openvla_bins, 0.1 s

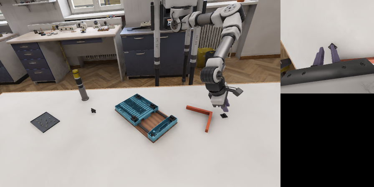R 419 66 728, 58 63 51, -45 77 -45, 22. Base. Camera 573, -8 -81 -58

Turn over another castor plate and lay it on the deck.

128 128 128 137 136 151 50 128 128 128
